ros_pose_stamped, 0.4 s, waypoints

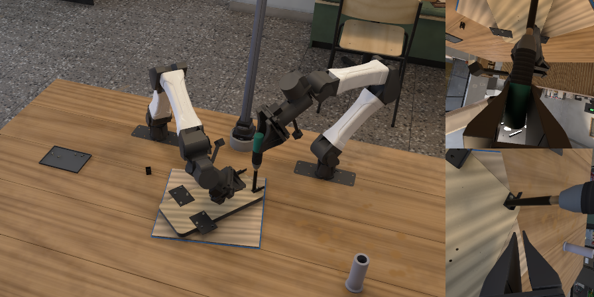R 293 78 85, -25 69 -68, -13 68 73, 10. L 242 113 204, 59 -62 -52, 72 69 -1, 30. Camera 1355 363 1150, -73 -24 -64, -32 95 1
right_pose: {position: {x: 0.2928, y: 0.0780, z: 0.0849}, orientation: {x: 0.109, y: -0.911, z: -0.388, w: 0.092}}
right_gripper: {position: 0.0101}
left_pose: {position: {x: 0.2417, y: 0.1128, z: 0.2043}, orientation: {x: 0.338, y: 0.804, z: -0.195, w: 0.448}}
left_gripper: {position: 0.0298}

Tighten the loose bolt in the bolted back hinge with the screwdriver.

right_pose: {position: {x: 0.2927, y: 0.0778, z: 0.0848}, orientation: {x: 0.109, y: -0.911, z: -0.388, w: 0.092}}
left_pose: {position: {x: 0.2426, y: 0.1112, z: 0.2065}, orientation: {x: 0.340, y: 0.806, z: -0.193, w: 0.444}}
left_gripper: {position: 0.0198}
